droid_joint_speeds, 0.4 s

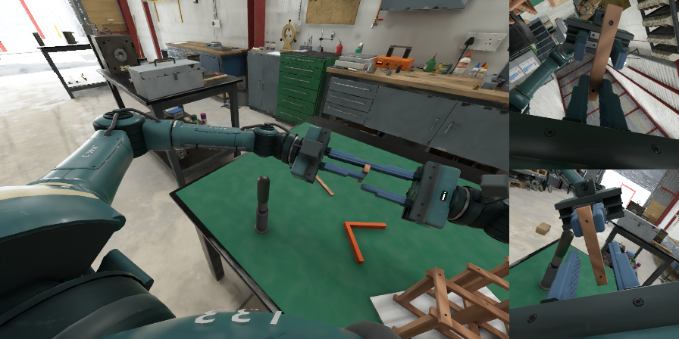R joints 76 47 -88 98 -2 40 -141, 471 -19 298, -1 100 1, 76 0 64, 35. L joints 83 50 -93 104 3 35 38, 450 10 323, 0 -100 -1, 77 0 64, 14. Torso joints 375. Base. Head 30 39. Camera 103 43 554, 67 39 -63, 51 -86 0

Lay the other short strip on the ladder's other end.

[-0.01, -0.05, 0.01, 0.00, -0.01, -0.05, 0.01, 0.68, 0.00, 0.00, 0.00, 0.00, 0.00, 0.00, 0.00, 1.00, 0.000, 0.000, 0.000, 0.000, 0.00, 0.00]
